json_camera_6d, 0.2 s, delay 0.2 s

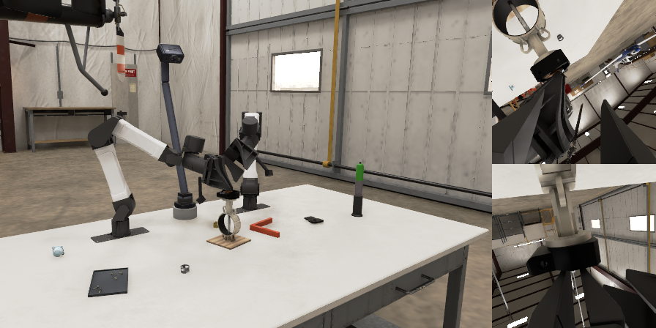R -59 84 1389, 85 29 -44, 48 -12 87, 13. L -16 34 1422, -38 54 -75, 48 -57 -66, 75. Camera 511, 2 -99 -17
{"right": {"position": [-0.059, 0.084, 1.389], "rotation": [-0.197, 0.951, 0.238, 0.485, -0.117, 0.867], "gripper": 0.013}, "left": {"position": [-0.016, 0.034, 1.422], "rotation": [0.787, 0.616, 0.043, 0.484, -0.572, -0.662], "gripper": 0.075}}

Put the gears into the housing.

{"right": {"position": [-0.059, 0.084, 1.389], "rotation": [-0.197, 0.951, 0.239, 0.485, -0.117, 0.867], "gripper": 0.028}, "left": {"position": [-0.016, 0.034, 1.422], "rotation": [0.787, 0.616, 0.044, 0.484, -0.571, -0.663], "gripper": 0.075}}
